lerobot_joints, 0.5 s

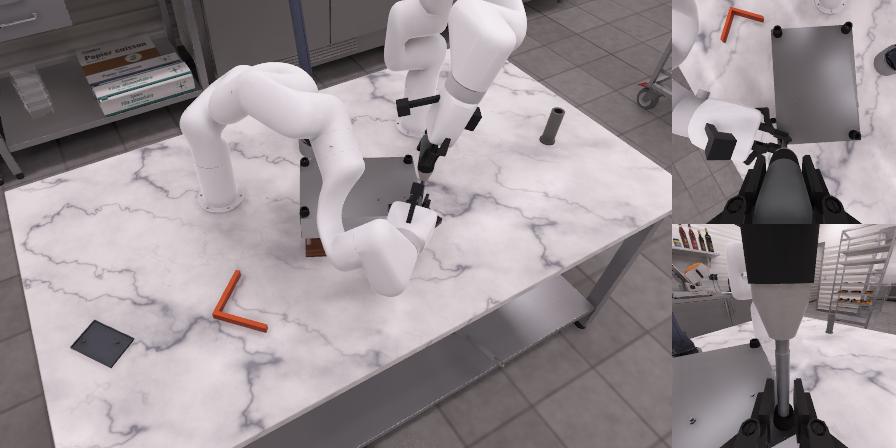R joints 39 50 -38 84 85 121 -138, 489 13 196, -64 75 -17, 76 65 -1, 19. L joints 17 8 13 91 16 82 -93, 480 23 342, -15 -26 -95, -86 51 0, 36. Camera 1110 -552 1049, -58 33 -75, 49 87 0
{"right_j1.pos": 38.6, "right_j2.pos": 49.8, "right_j3.pos": -37.6, "right_j4.pos": 84.2, "right_j5.pos": 84.7, "right_j6.pos": 121.4, "right_j7.pos": -137.9, "right_grip.pos": 22, "left_j1.pos": 16.5, "left_j2.pos": 7.9, "left_j3.pos": 13.0, "left_j4.pos": 90.6, "left_j5.pos": 15.6, "left_j6.pos": 82.1, "left_j7.pos": -93.1, "left_grip.pos": 41}

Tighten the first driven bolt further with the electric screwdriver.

{"right_j1.pos": 47.3, "right_j2.pos": 37.3, "right_j3.pos": -42.7, "right_j4.pos": 107.6, "right_j5.pos": 91.6, "right_j6.pos": 107.7, "right_j7.pos": -139.8, "right_grip.pos": 22, "left_j1.pos": 16.5, "left_j2.pos": 7.7, "left_j3.pos": 13.0, "left_j4.pos": 90.9, "left_j5.pos": 15.6, "left_j6.pos": 81.8, "left_j7.pos": -93.2, "left_grip.pos": 29}
